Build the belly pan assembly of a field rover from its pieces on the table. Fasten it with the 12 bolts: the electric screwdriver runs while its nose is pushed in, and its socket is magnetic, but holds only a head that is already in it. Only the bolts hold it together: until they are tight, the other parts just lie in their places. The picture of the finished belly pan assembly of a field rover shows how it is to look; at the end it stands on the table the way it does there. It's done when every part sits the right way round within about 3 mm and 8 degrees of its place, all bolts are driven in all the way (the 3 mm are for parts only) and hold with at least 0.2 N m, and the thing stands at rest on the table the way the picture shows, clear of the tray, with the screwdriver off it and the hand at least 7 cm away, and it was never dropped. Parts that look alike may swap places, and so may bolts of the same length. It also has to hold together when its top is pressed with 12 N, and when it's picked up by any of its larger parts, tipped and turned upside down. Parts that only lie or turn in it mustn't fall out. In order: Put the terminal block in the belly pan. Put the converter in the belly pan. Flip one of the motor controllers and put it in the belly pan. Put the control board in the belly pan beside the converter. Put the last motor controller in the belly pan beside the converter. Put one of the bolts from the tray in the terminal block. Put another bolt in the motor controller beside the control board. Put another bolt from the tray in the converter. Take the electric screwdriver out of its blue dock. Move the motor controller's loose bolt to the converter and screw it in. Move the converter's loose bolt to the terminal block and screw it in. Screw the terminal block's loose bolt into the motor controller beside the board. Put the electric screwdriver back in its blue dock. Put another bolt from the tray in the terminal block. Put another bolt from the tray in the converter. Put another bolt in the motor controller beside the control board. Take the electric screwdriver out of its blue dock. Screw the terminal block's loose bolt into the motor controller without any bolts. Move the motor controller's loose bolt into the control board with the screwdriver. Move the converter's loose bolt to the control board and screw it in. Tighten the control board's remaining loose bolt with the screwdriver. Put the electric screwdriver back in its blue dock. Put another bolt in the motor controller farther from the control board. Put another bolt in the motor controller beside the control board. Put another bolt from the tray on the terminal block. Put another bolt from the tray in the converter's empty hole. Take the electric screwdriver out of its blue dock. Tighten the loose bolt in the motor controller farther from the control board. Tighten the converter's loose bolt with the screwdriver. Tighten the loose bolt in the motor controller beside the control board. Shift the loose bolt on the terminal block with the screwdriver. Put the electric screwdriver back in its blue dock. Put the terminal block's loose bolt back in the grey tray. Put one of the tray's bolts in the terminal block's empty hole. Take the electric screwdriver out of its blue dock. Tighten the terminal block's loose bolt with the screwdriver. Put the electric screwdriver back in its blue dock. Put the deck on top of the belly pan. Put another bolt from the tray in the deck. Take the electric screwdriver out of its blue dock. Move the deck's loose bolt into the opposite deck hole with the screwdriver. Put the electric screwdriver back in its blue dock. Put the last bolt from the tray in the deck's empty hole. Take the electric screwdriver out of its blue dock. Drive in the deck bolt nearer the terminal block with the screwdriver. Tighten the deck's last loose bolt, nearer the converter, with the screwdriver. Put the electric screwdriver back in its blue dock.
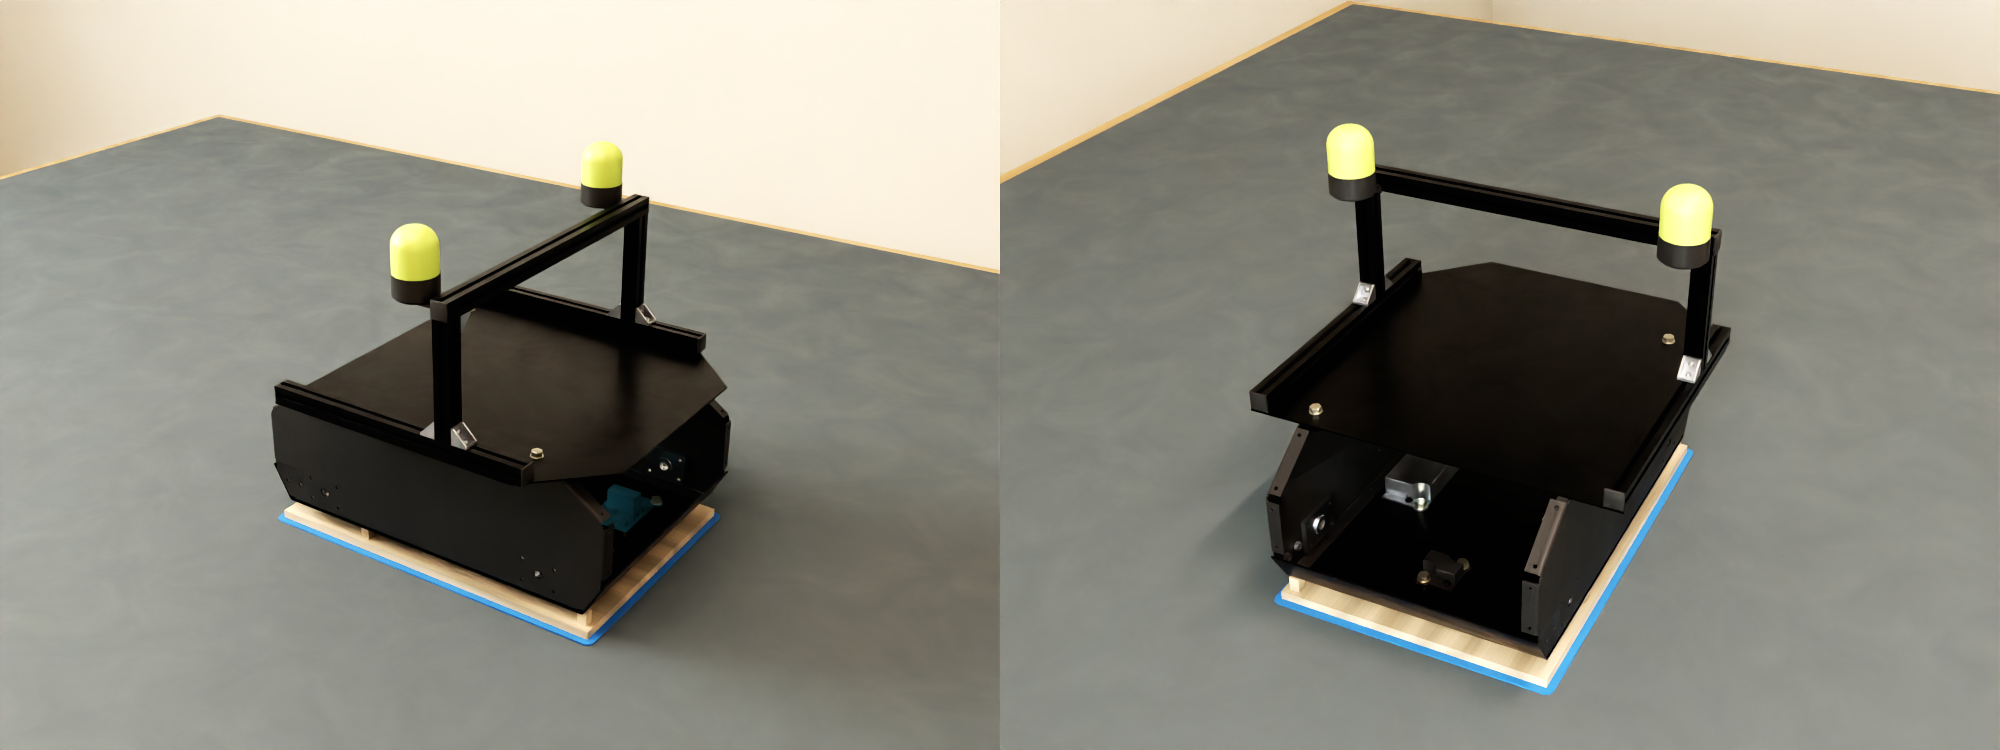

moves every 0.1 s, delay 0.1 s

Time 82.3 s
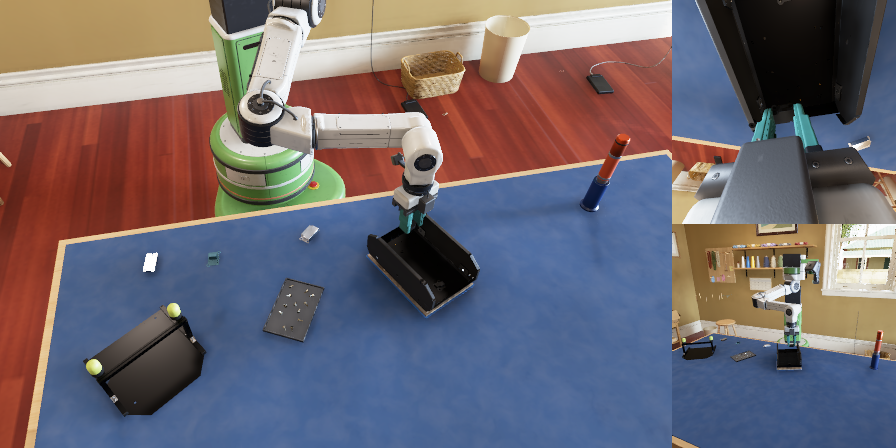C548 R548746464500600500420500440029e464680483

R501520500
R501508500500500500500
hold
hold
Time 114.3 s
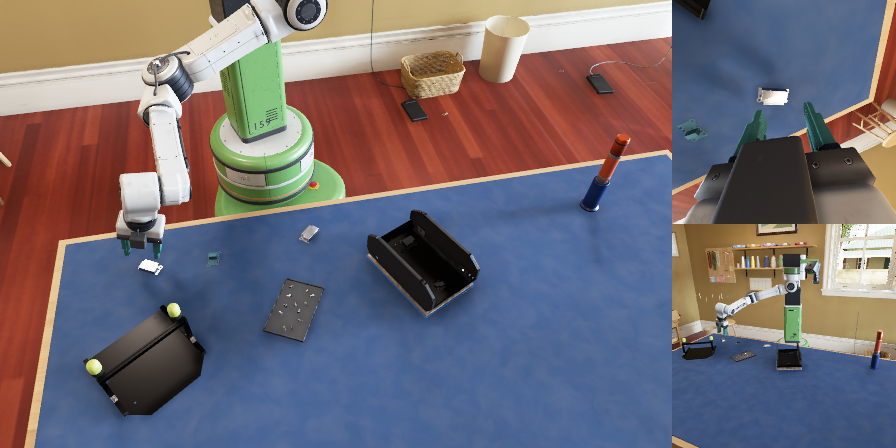C548 R390749448478597509402478499055e403685528

R503506500491523485500
R502513500494517488500
R501520500497509493500e503511504
R500517500499504497500
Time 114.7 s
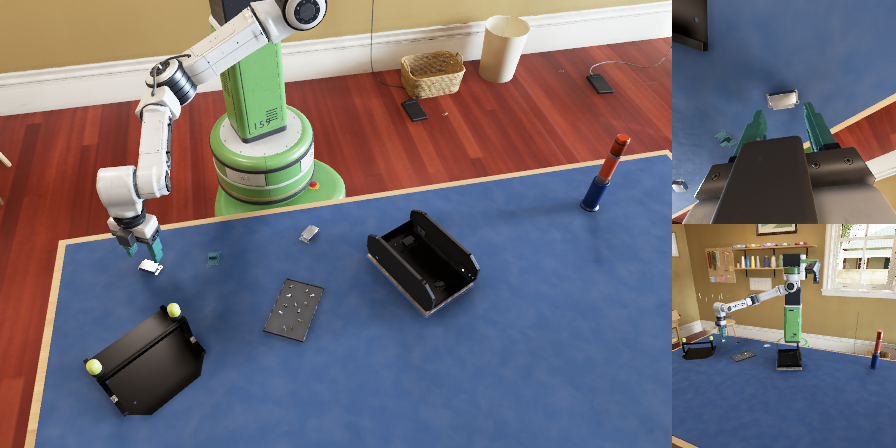C548 R391754448499600501404499529055e403692532

R500507500
hold
hold
hold
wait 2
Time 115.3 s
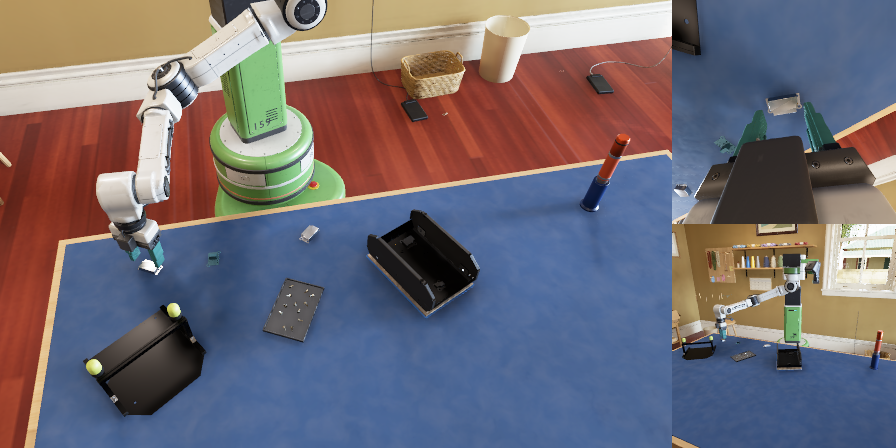C548 R391756448500600501405500530055e404692532

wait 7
R500501500
R500505500
R500511500
R500513501
R500512501
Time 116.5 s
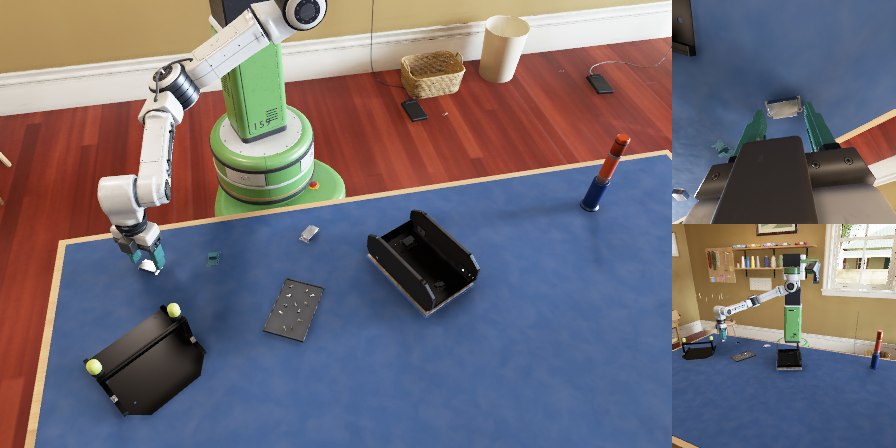C548 R391760448500600501405500530055e405694532

R500507501
hold
hold
R500500500500500500460
R500500500500500500460
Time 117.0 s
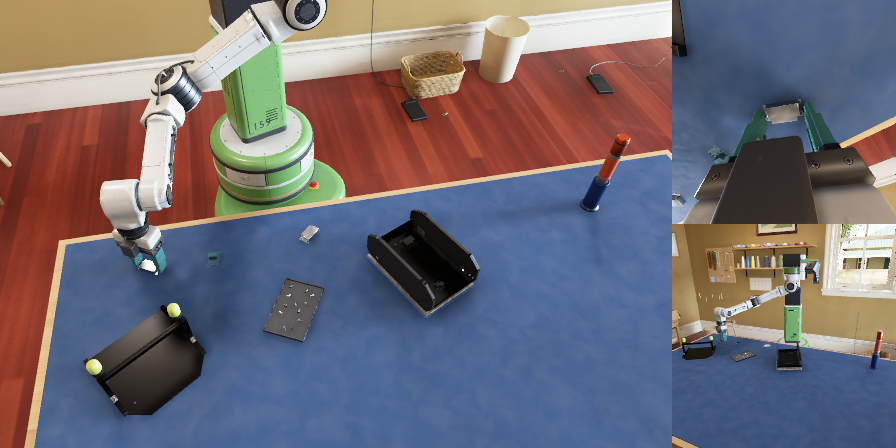C548 R391762448500600501405500530055e405695532

R501500500500500500460
R501499500500500500460
R500499500500500500460
R499499500499500500490
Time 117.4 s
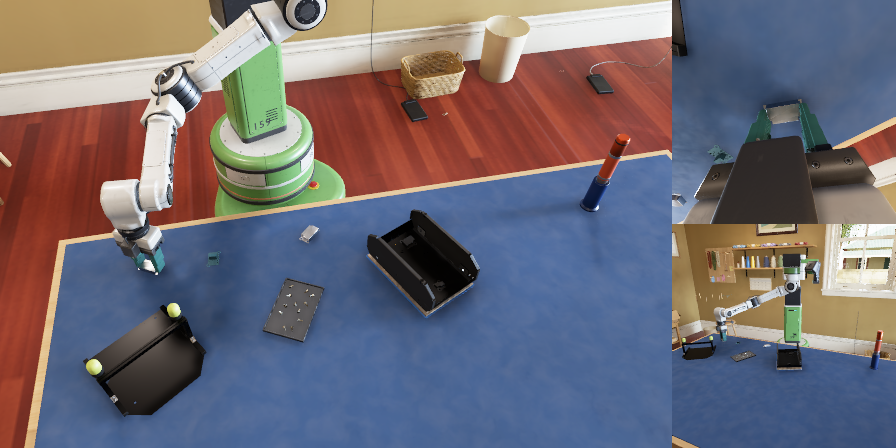C548 R392762448500600501405500530043e405695532

R500500500500500500490
R500500500500500500490
hold
hold
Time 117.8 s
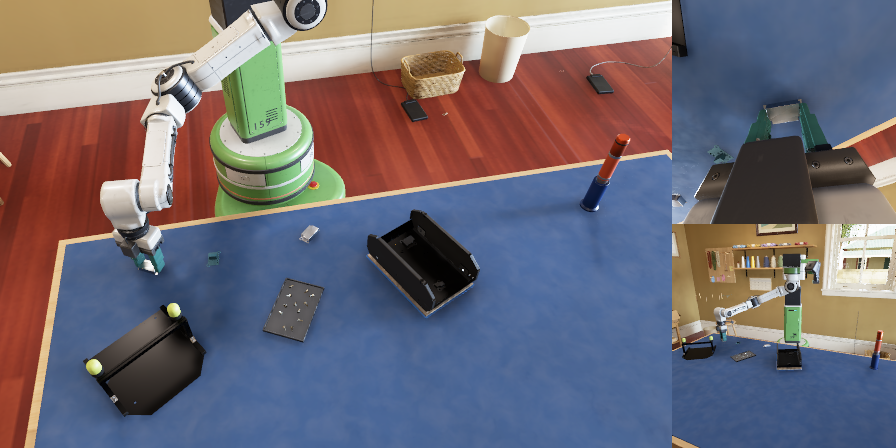C548 R392762448500600500405500530043e405695532

hold
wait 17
R502494500500501500500
R505482500
R514474500500502500500e494490503
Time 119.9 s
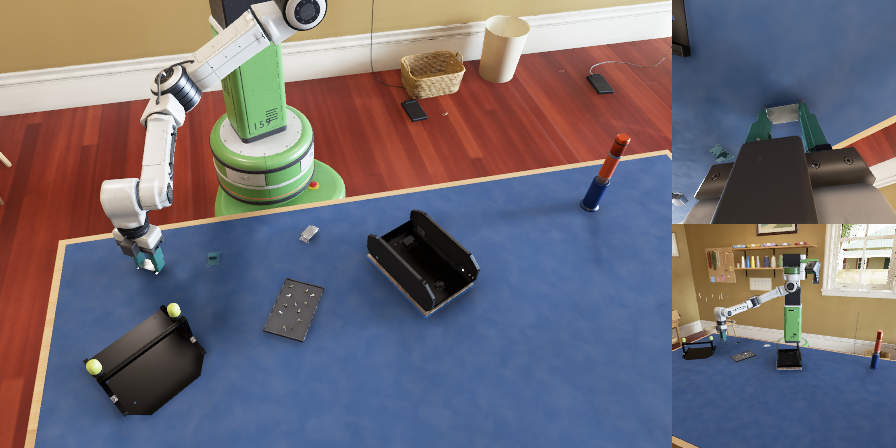C548 R392760448500600500405500531042e405695532

R532477499500504499500
R547484498500505499500
R554488497500506500500
R555488497501506500500e506505492
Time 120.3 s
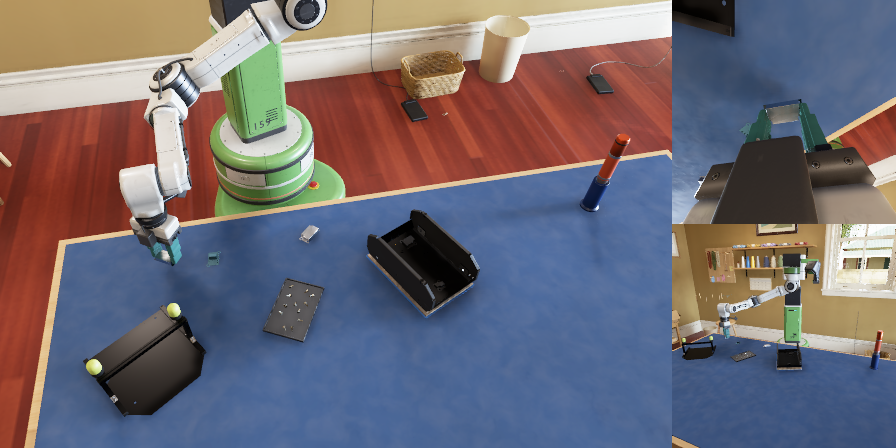C548 R407751447500600500407500536042e404694533

R553488497501506500500
R551488497500506500500
R552489496500506499500e511503485
R552489496500506499500
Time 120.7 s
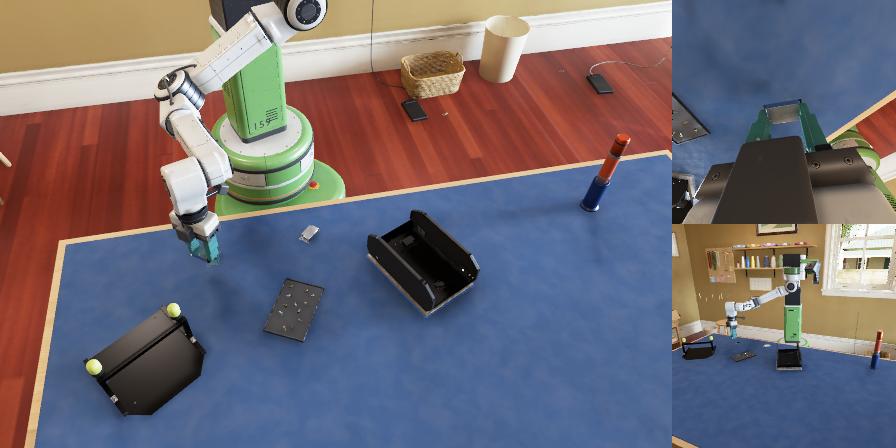C548 R433746446500600500411500546042e408697528

R552488497500506500500e508490480
R553487498500506500500e507486479
R551485499500506499500e509486478
R551486499500506499500e511484476
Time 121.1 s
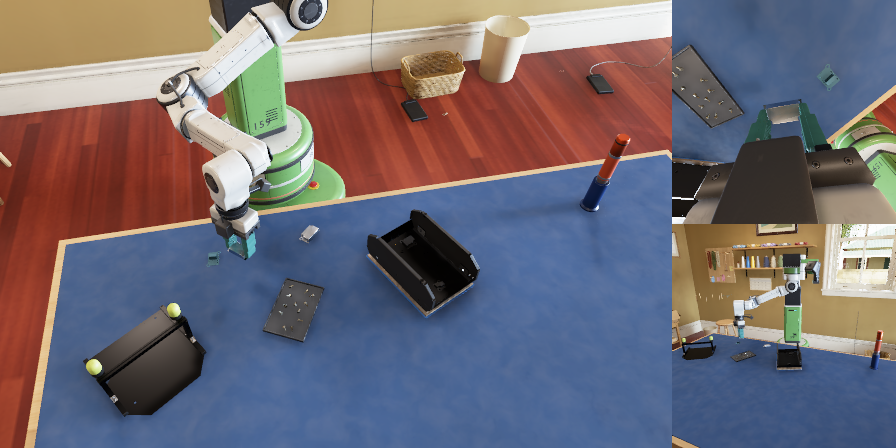C548 R455740445500600500416500554042e412692519

R551487497500506500500
R553488496500506500500e521492472
R553488496500506499500e520483471
R552487496500506499500e522479471
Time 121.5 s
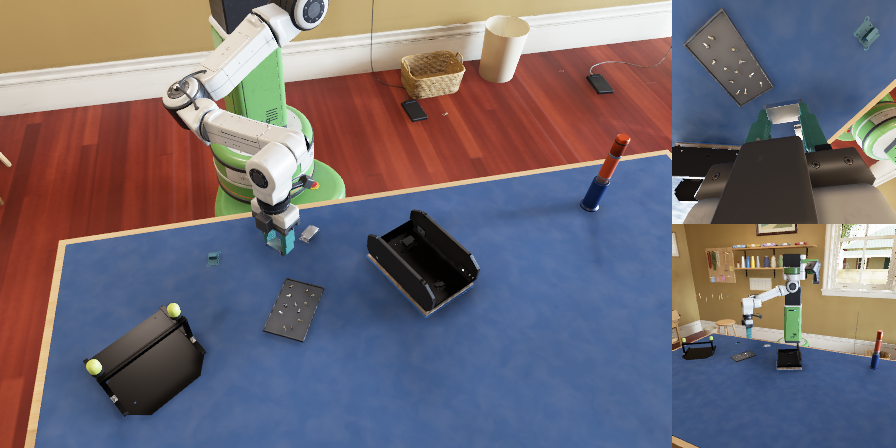C548 R475736444500600500420500560042e418689510

R552487495500506500500
R553489495500506500500
R553489497500506500500e534495475
R554488499500506499500
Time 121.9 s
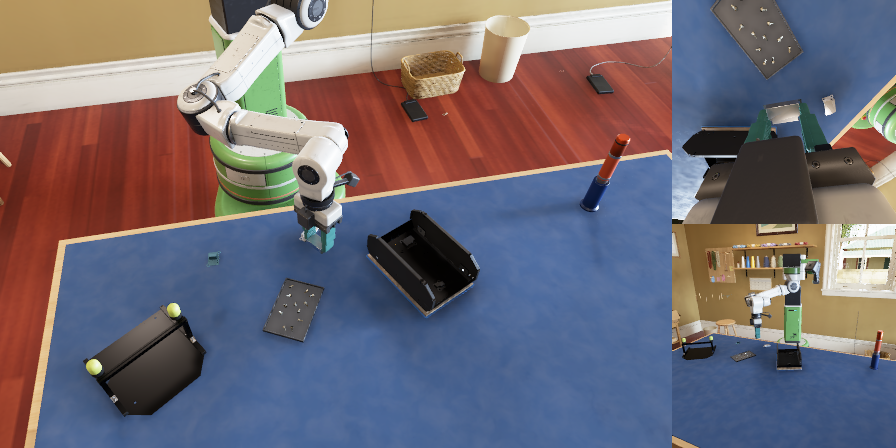C548 R500730442500600500427499568042e434682495

R553488499500506499500
R552488498500506500500e539491480
R551487497500506500500
R551487498499506500500
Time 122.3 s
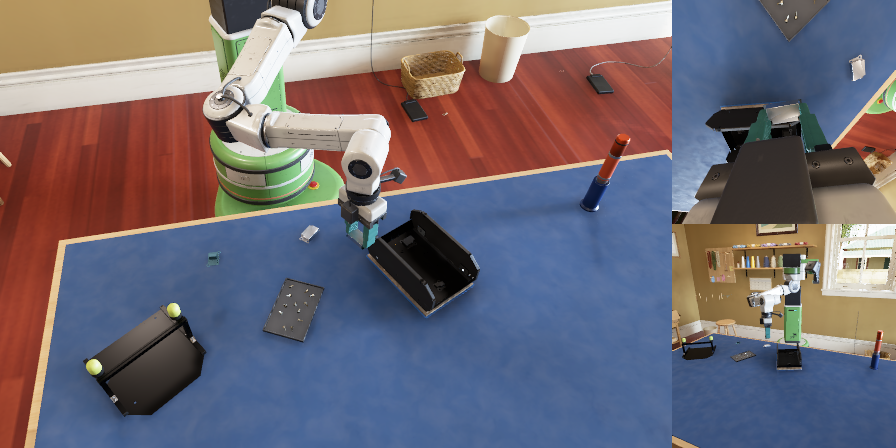C548 R523725441500600501434499575042e451679486

R552488498499506500500
R548495498499505500500e541492489
R537515498500504499500
R523534498500503499500
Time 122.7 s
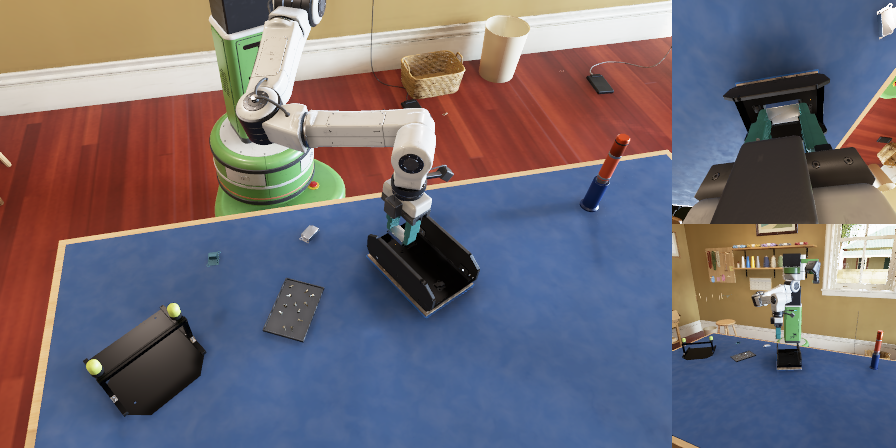C548 R541723440499600500439500579042e465676482

R510547500e509524504
R501551501
R498551500
R499545500e502520507
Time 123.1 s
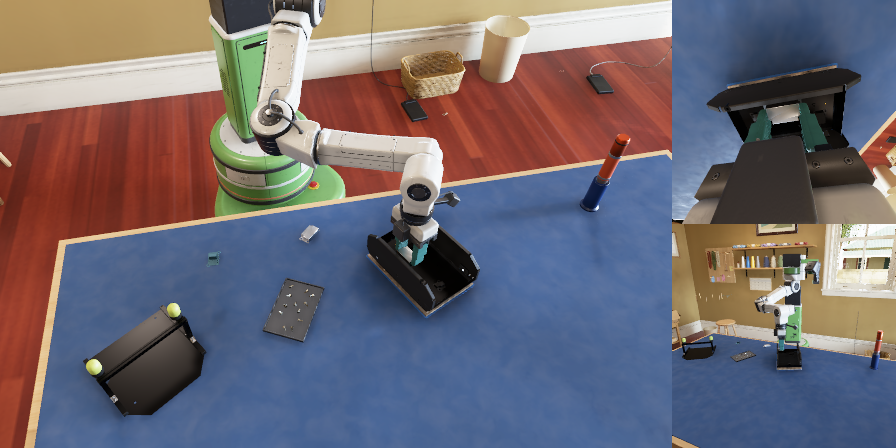C548 R545743440500600501441499580042e471685484

R499533500
R499520500
R500509500
R500502500
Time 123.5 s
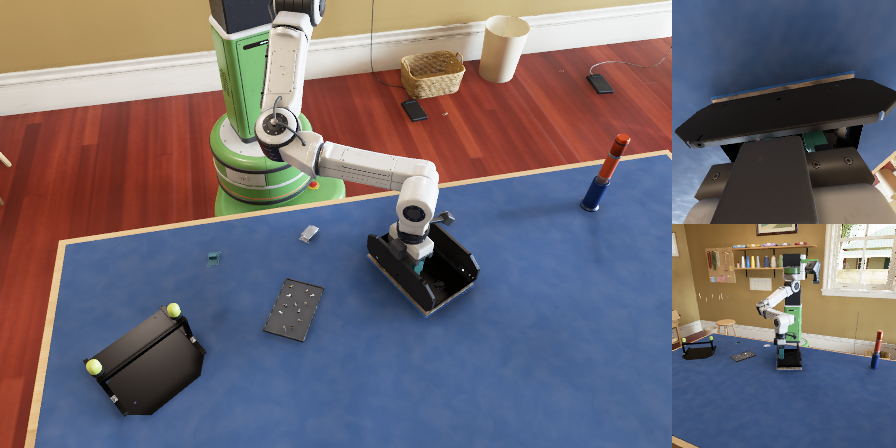C548 R545756440500600500440500580042e472692486

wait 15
R500501500
R501502500
R501503500500500499500
R501504500
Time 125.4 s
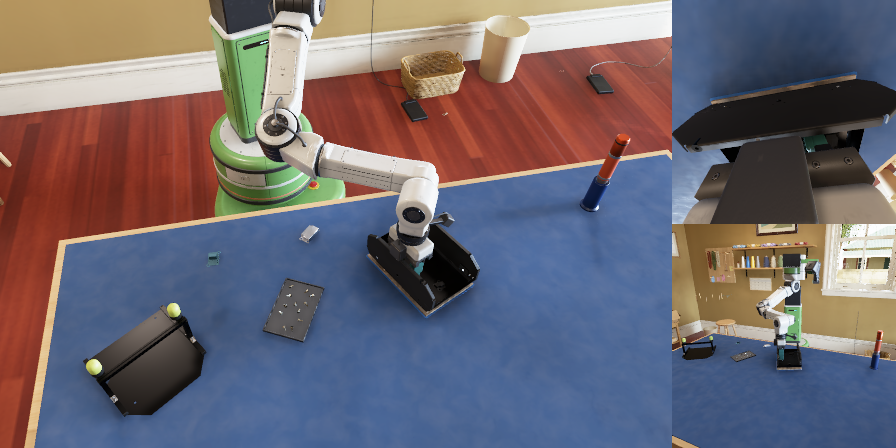C548 R545756440500600500440500580042e472692486

R500503500501500499500
R500502500
R500501500
R500501500
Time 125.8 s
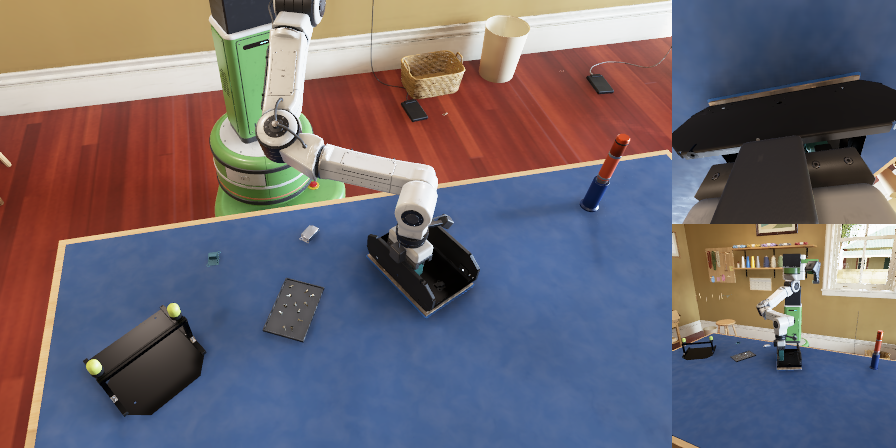C548 R545758440501600501440500580042e472693487

R500502500
R501503500
R501504500
R500504500
hold
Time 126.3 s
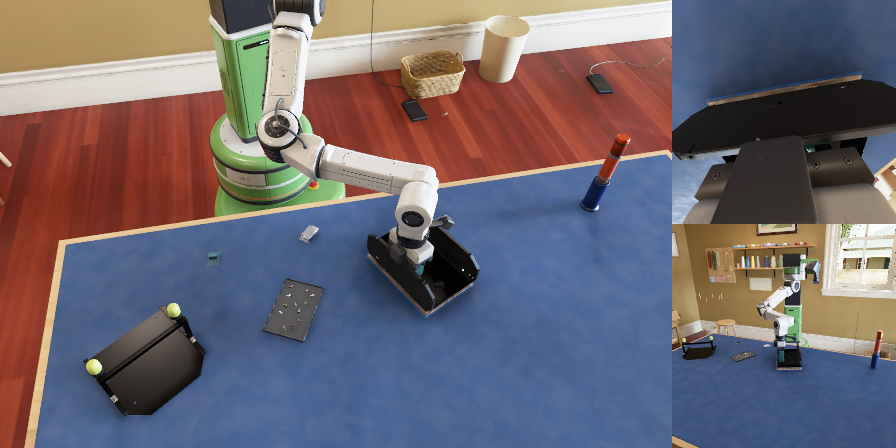C548 R545758440501600501440500580042e473694487

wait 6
R499501500500500500515
R499501500500500500507
hold
hold
hold
R500499500
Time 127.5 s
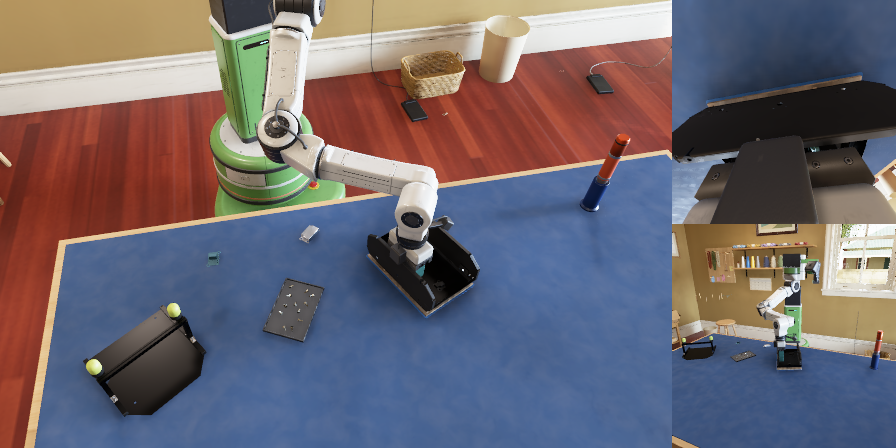C548 R545758440501600501440500580049e473694487

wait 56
R500497500
R501485501
R503472502e497486495
R504459503
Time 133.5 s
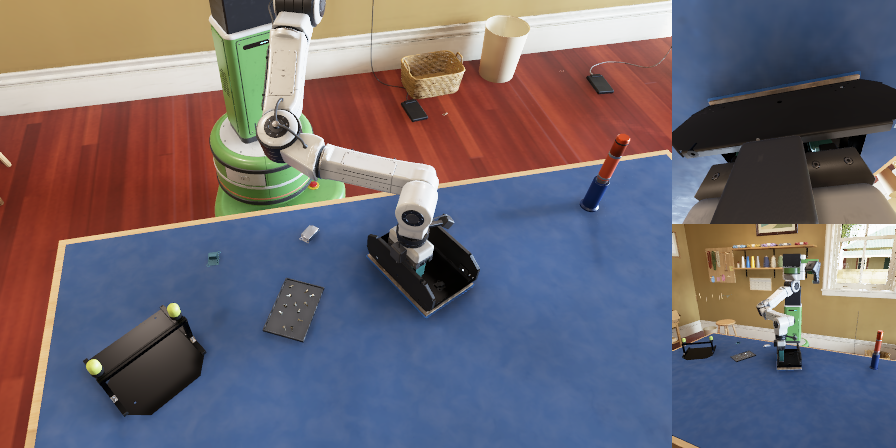C548 R546754440502600501440500580049e472691486

R503452504
R501449505500501500500e496476493
R495454505
R477470506500503500500
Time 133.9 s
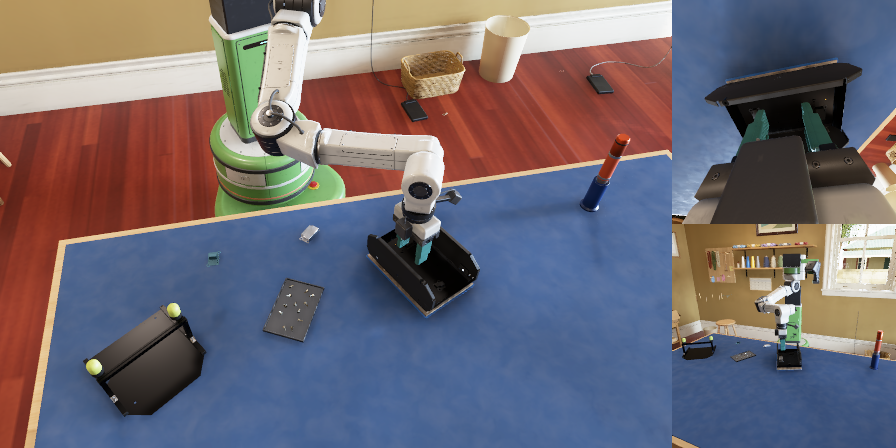C548 R547737442502600501441500581049e471684483

R460488507500506501471e462499506
R451500507501507501500
R450506507501506500500
R449509507500506500500
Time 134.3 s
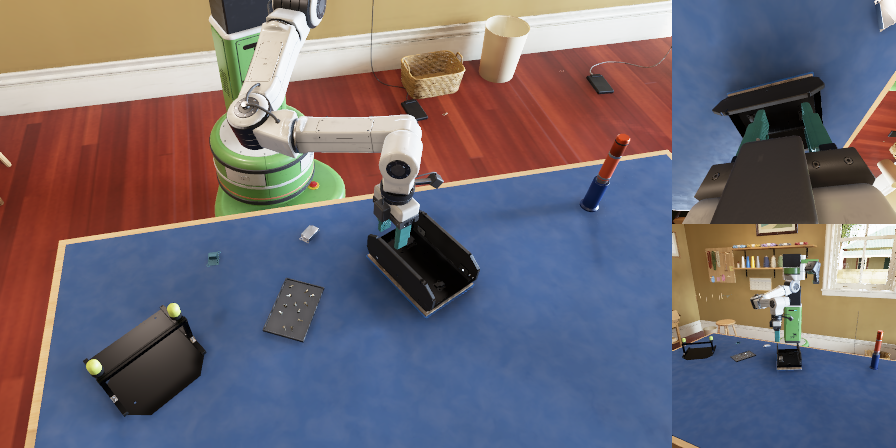C548 R530730445501600501447500585049e452684487

R449509507500506501500e459508520
R450509505500506501500
R451509505501507500500
R451510506501507500500e465508524
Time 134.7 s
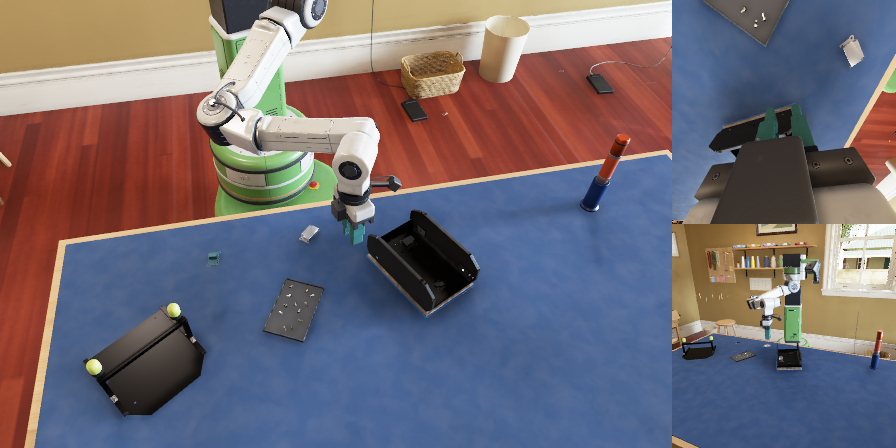C548 R511733447501600500454500589020e439687494

R450509506500506501500
R449509506500506501500
R448508507500506500500e469505529
R448507506500506500500
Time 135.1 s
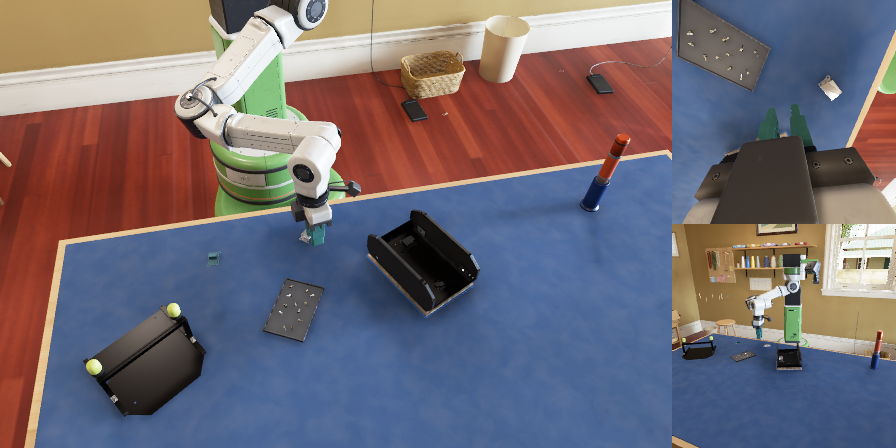C548 R486738449501600500464500593020e421691508

R448507505500507501500
R449509504500507501500e478502528
R450509504500506500500
R451510505500506500500
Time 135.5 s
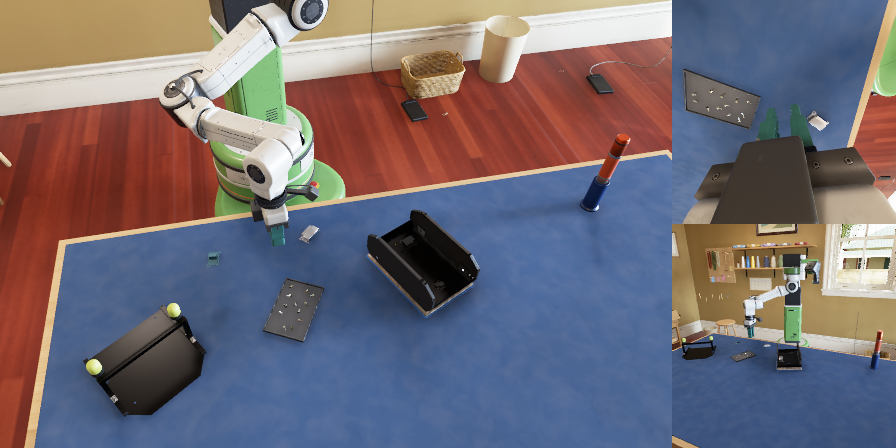C548 R467741451500600500472500596020e413692518

R451511506500506501500e483502526
R450509506500506501500
R451509505500507500500
R454512504500506500500
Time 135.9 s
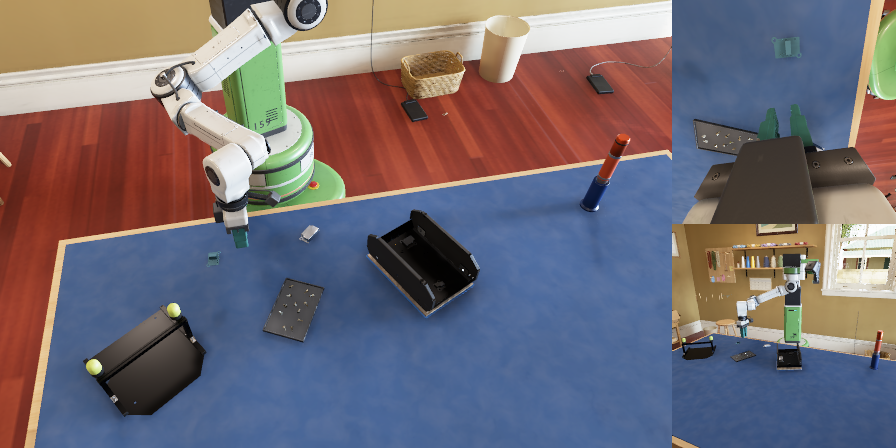C548 R445745453500600500481500598020e406693529

R460516503500505501500e493502516
R475521502
R488521501500501500500
R497513500500501500500
